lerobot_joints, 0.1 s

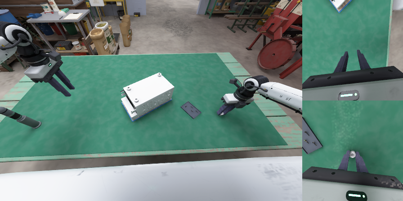R joints 51 69 -71 83 -102 71 15, 434 -473 17, -1 0 -100, -1 -100 0, 24. L joints 71 57 -61 83 -102 101 -69, 508 398 198, 0 0 -100, -100 1 0, 36. Torso joints 389. Base. Camera 143 -4 588, 58 -3 -81, -5 -100 0
{"right_j1.pos": 51.1, "right_j2.pos": 68.6, "right_j3.pos": -70.8, "right_j4.pos": 83.1, "right_j5.pos": -101.7, "right_j6.pos": 71.5, "right_j7.pos": 14.7, "right_grip.pos": 19, "left_j1.pos": 71.2, "left_j2.pos": 57.0, "left_j3.pos": -61.4, "left_j4.pos": 82.9, "left_j5.pos": -102.0, "left_j6.pos": 101.1, "left_j7.pos": -68.6, "left_grip.pos": 28, "t1.pos": 388.8, "forward.pos": 0.0, "left.pos": 0.0, "turn_left.pos": 0.0}

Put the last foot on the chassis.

{"right_j1.pos": 51.5, "right_j2.pos": 69.0, "right_j3.pos": -70.5, "right_j4.pos": 83.8, "right_j5.pos": -101.6, "right_j6.pos": 72.1, "right_j7.pos": 14.9, "right_grip.pos": 0, "left_j1.pos": 71.2, "left_j2.pos": 57.7, "left_j3.pos": -61.3, "left_j4.pos": 83.0, "left_j5.pos": -101.9, "left_j6.pos": 101.2, "left_j7.pos": -69.4, "left_grip.pos": 28, "t1.pos": 388.9, "forward.pos": 0.0, "left.pos": 0.0, "turn_left.pos": 0.0}
